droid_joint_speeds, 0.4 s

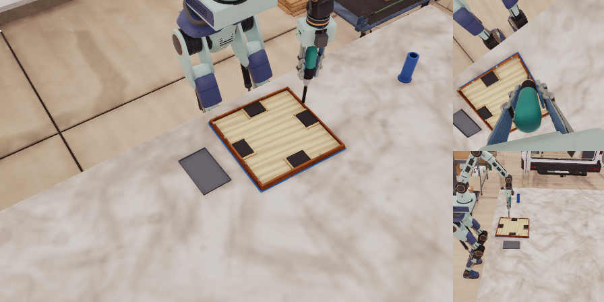R joints -1 23 -1 116 0 42 18, 456 3 159, -1 0 -100, 31 95 0, 35. Torso joints 343. Base. Camera 1214 -796 1099, -53 34 -78, 56 83 -1

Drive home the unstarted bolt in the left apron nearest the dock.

[0.00, 0.00, 0.00, 0.00, 0.00, -0.01, 0.00, 1.00, 0.000, 0.000, 0.000, 0.000]
